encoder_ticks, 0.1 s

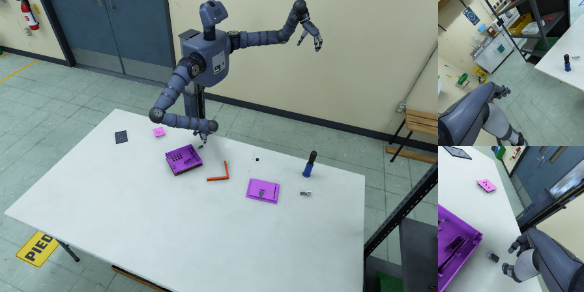R joints 5 68 -41 119 87 -89 -116, 219 -304 818, 0 0 -100, -90 43 0, 13, tips 15 27 124, 15 66 126, 6 44 74, -10 40 66, -21 39 59. L joints 90 42 -37 93 62 -115 32, 556 286 1318, 0 0 -100, -100 0 0, 96, tips 15 12 123, 21 -106 124, 4 -106 125, -13 -107 122, -28 -104 102. Torso joints 746. Base. Camera 1050 -1250 2042, -42 56 -71, 80 60 0
2108,2824,1583,3403,3035,1041,723,13,15,27,124,15,66,126,6,44,74,-10,40,66,-21,39,59,3077,2526,1625,3102,2756,742,2411,96,15,12,123,21,-106,124,4,-106,125,-13,-107,122,-28,-104,102,746,0,0,2048

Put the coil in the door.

2103,2827,1581,3393,3030,1046,707,13,15,27,125,15,66,126,6,43,74,-10,41,66,-21,39,59,3077,2526,1625,3102,2756,742,2412,96,15,12,123,21,-106,124,4,-106,125,-13,-107,122,-28,-104,102,746,0,0,2048
